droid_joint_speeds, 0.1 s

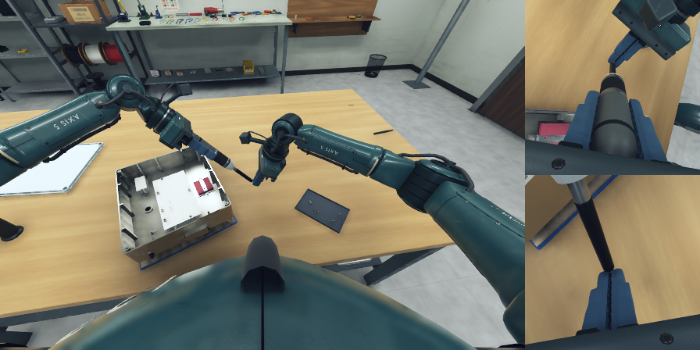R joints 65 18 -74 82 -103 75 -32, 492 18 73, 0 37 -93, 100 1 0, 2. L joints 71 51 -68 95 -71 71 -26, 490 140 195, 1 -65 -76, -90 -33 28, 29. Torso joints 362. Base. Head 0 48. Camera 108 0 528, 67 0 -74, 0 -100 0

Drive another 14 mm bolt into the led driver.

[0.01, -0.01, 0.01, 0.00, 0.01, 0.01, 0.00, 1.00, -0.06, -0.04, 0.11, -0.07, -0.01, 0.10, -1.24, 0.86, -0.008, 0.000, 0.000, 0.00, 0.00, 0.00]
